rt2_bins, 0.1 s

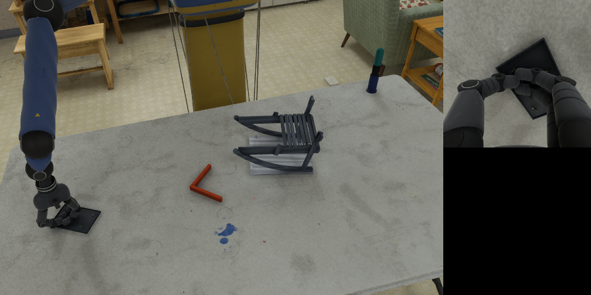R 815 -734 4, -2 -8 -100, -45 89 -6, 0, tips 0 -7 157, 15 6 159, -15 6 158. Base. Camera 1745 -294 1038, -74 11 -66, 21 98 -7

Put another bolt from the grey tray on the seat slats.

0 128 128 129 128 128 128 255 128 128 128 128 128 128 128 128 128 128 128 128
